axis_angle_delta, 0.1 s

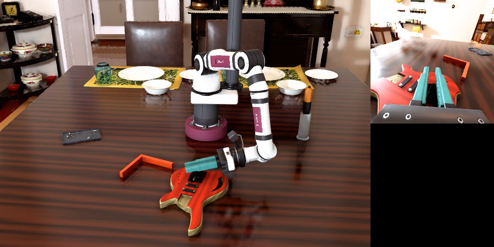R 388 -50 827, 14 -97 -19, -99 -14 -1, 15. Camera 1430 4 1467, -90 -6 -42, -6 100 -1

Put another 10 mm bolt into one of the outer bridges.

position: -1.7 -2.3 0.7; rotation: 0.00 -0.59 -0.81 9.1; gripper: 1.7
